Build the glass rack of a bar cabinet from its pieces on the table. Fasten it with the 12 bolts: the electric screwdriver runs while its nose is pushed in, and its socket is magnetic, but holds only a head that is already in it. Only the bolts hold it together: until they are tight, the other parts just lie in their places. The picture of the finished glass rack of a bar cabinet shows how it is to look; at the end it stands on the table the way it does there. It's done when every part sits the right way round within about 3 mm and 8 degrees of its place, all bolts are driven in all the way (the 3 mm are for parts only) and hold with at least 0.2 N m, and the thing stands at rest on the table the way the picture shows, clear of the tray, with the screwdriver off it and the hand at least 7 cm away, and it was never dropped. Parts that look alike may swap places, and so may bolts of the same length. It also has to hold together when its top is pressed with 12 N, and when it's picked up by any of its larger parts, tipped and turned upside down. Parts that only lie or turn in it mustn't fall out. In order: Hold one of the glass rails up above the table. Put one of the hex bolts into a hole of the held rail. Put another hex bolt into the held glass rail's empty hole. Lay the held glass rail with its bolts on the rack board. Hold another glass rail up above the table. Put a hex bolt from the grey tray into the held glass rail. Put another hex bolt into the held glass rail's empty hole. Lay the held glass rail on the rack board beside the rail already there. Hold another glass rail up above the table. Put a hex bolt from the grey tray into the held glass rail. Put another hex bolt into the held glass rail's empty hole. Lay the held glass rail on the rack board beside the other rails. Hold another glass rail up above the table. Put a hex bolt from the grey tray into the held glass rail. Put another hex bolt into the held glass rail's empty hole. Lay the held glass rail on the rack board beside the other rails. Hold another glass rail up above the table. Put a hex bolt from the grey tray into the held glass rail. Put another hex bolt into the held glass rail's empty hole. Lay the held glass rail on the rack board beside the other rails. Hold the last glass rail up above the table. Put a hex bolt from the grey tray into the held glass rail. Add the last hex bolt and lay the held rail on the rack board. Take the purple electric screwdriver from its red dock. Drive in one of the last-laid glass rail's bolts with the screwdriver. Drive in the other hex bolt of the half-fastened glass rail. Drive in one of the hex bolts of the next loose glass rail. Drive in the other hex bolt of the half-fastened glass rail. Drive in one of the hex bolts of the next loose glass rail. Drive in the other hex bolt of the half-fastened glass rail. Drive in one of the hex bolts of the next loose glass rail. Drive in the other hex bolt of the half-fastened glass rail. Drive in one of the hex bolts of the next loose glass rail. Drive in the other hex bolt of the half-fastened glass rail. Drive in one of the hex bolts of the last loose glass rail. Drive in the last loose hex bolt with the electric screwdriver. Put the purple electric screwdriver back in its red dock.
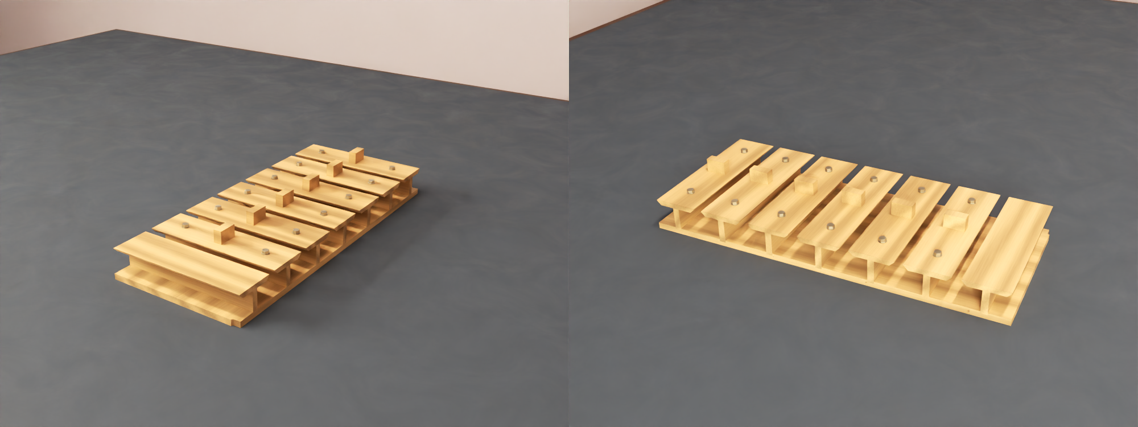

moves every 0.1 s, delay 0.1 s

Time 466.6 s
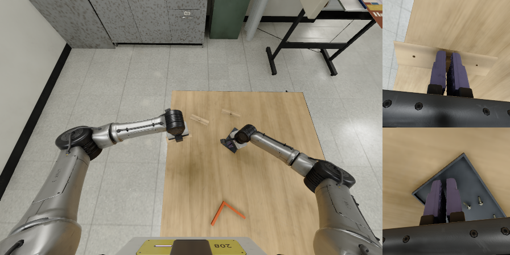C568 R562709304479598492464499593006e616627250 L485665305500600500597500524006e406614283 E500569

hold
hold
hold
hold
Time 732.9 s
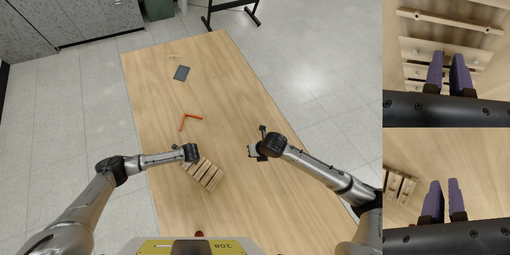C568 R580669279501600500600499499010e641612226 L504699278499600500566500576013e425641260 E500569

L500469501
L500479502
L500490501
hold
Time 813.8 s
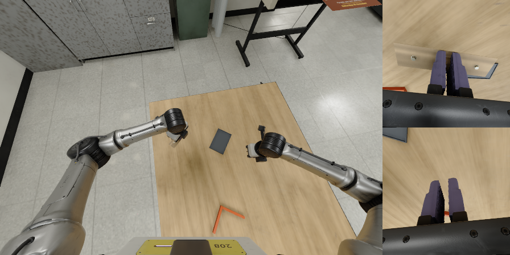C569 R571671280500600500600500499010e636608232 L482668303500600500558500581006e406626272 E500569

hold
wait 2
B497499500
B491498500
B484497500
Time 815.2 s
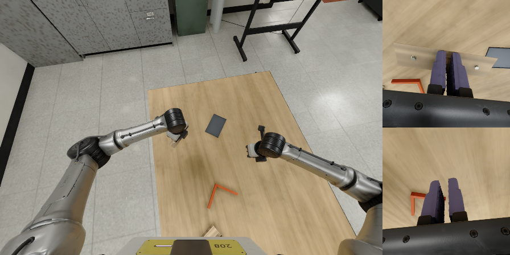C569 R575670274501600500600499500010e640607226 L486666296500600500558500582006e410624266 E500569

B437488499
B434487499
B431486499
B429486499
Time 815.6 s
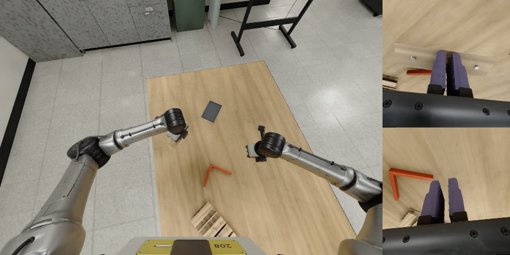C569 R576669274501600500600499500010e640606226 L486665296500600500558500582006e410624266 E500569

B427486499
B426485499
B426485499
B427485499
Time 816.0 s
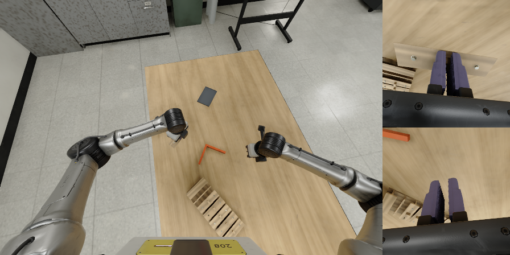C568 R573667277501600500600499500010e637604229 L484664299500600500558500582006e407622269 E500569

R500500500 B428485499
B428485500
B430486499
B433486499
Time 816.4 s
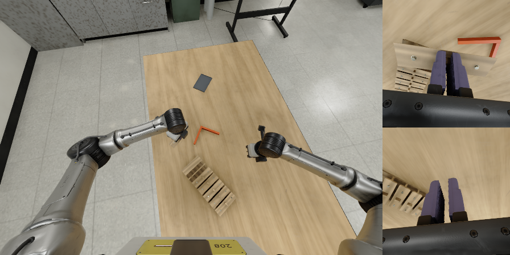C568 R575668277501600500600499502010e640605230 L485665298500600500556500583006e410623266 E500569

B437487499
B440488500
B444488499
B448489499
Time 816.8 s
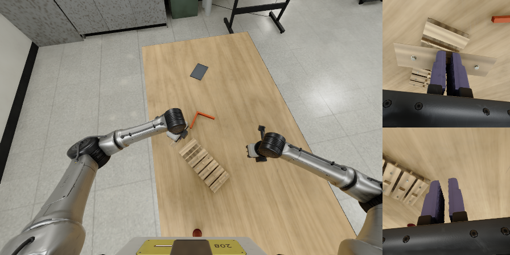C568 R576668276500600500600500500010e641605229 L486664298500600500558500582006e410622268 E500569

L501500501 B454491499
B459491500
B465492500
B470494500
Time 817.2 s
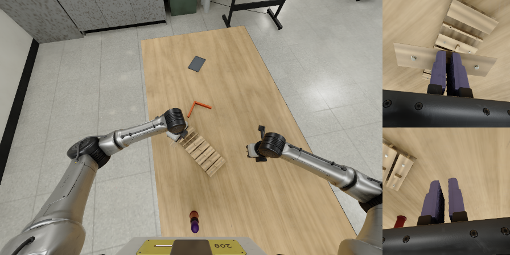C569 R575668279501600500600499500010e640605232 L486665301500600500558500582006e410623271 E500569

B477496499
B483496500
B490497500
hold
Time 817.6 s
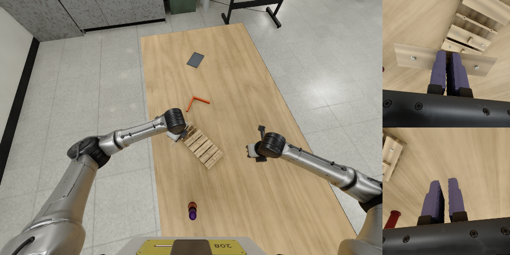C568 R573670282501600500600499502010e638607235 L483667303500600500556500583006e407625271 E500569

hold
hold
hold
hold
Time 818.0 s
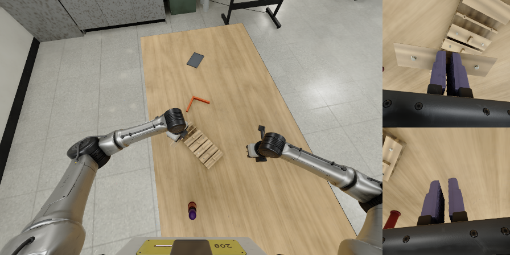C568 R573670283501600500600499502010e638608236 L483667304500600500556500583006e407625272 E500569

hold
hold
hold
hold
hold
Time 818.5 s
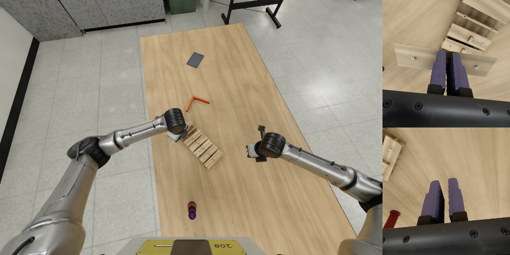C568 R572670283501600500600499502010e638607236 L483667303500600500556500583006e407625272 E500569

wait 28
L502503503500501500500
L504508507500502500500
L508516512500504500500
L510524516500506500500
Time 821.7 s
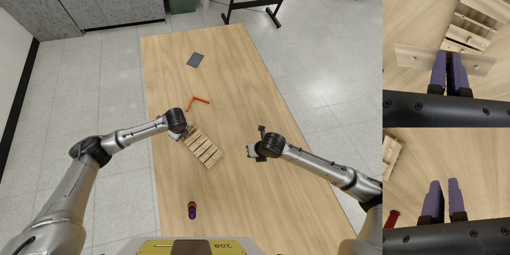C568 R572670283501600500600499502010e638607236 L484670306500600500559500581006e409625272 E500569

L513531521500507500500
L515536526501508500500
L516538527501509500500
L516538524501509500500
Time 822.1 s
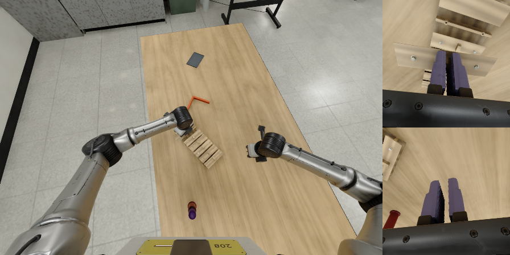C568 R572670283501600500600499502010e638607236 L490685316500600499568501573006e420627275 E500569

L512533519501506500500
L507527514500504500500
L503519508500503500500
L501513502
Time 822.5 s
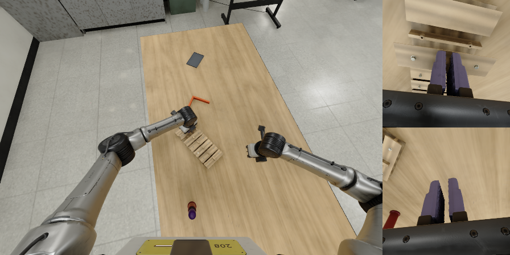C569 R573670281501600500600499500010e638607234 L495696323500600499574501567006e431628276 E500569

hold
hold
L500500501
hold
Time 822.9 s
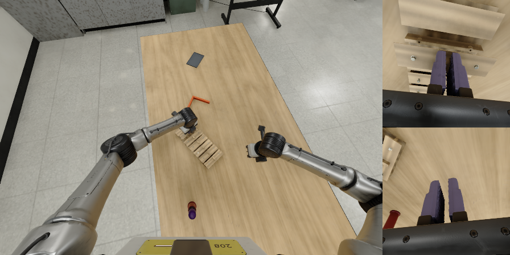C568 R572670283501600500600499502010e638607236 L493698323500600500573500568006e431629275 E500569

L500500500
hold
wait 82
L500503500
L500509499
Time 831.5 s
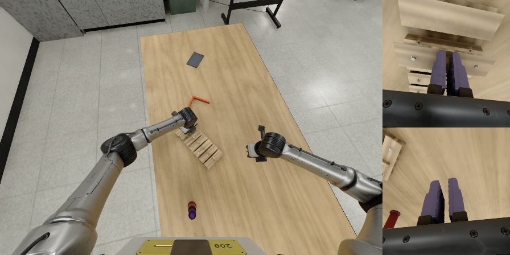C569 R573670281501600500600499500010e638607234 L495698322500600500574500567006e432629276 E500569

L500513499
L500514498501500500500
L499511499
L499508499
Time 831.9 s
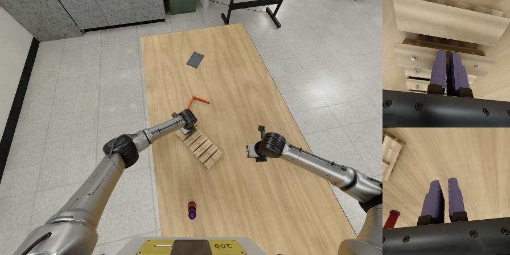C569 R573670281501600500600499500010e638607234 L495703322500600501574500567006e433631275 E500569

L500504500
hold
hold
hold
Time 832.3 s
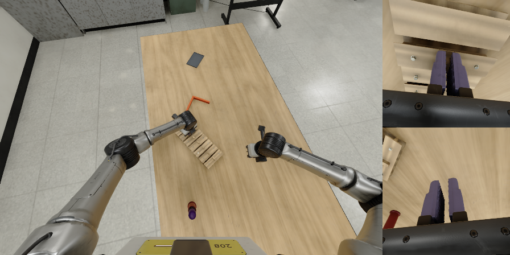C568 R572670283501600500600499502010e638607236 L493705322500600501573500568006e433632274 E500569

hold
Le500503497
hold
hold
hold
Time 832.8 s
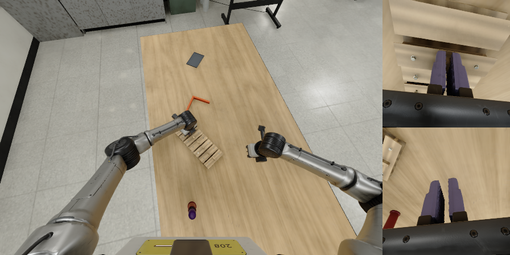C569 R573670281501600500600499500010e638607234 L495704322500600501574500567006e434632274 E500569

hold
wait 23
L500500500501500499500
hold
hold
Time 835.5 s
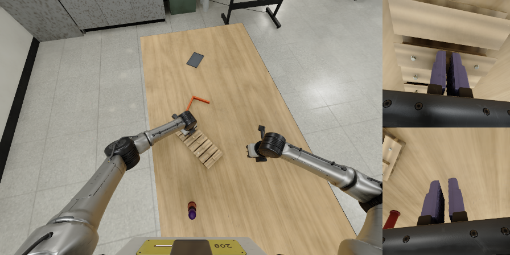C569 R573670281501600500600499500010e638607234 L495705322501600502574499567006e433632273 E500569

hold
L500500500
hold
hold
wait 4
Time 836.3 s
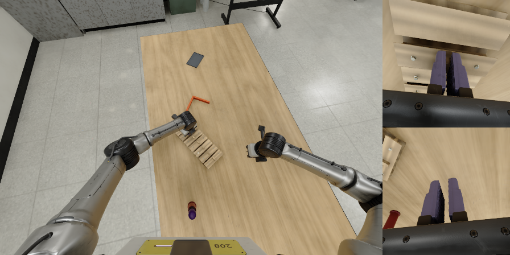C569 R573670281501600500600499500010e638607234 L494705322501600502574498567006e433632273 E500569

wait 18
L500500500500500501500
L501500500501499502500
L501500500501499502500
hold
hold
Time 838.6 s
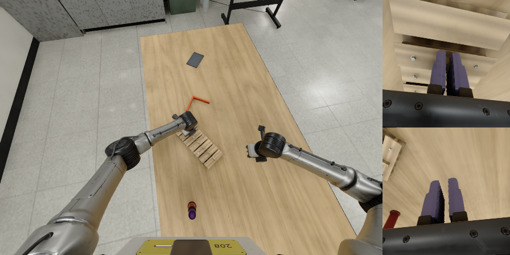C569 R573670281501600500600499500010e638607234 L495705322498600502573500568006e434632274 E500569

hold
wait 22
L500501500
L500502500
L500502500
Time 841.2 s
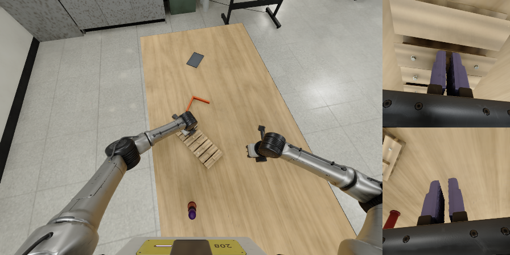C568 R572670283501600500600499502010e638607236 L493705322498600502572500569006e433632273 E500569

L500502500
L500502500
L500502499
L500502500
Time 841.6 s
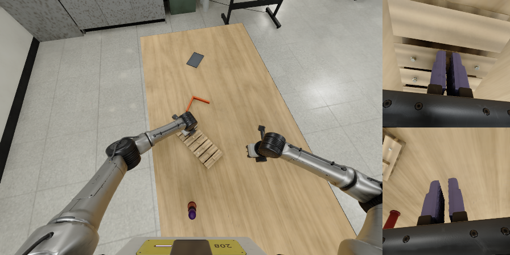C568 R572670283501600500600499502010e638607236 L493706322498600502572500569006e434633273 E500569

L500502500500500500514
L500501500500500500507
hold
hold
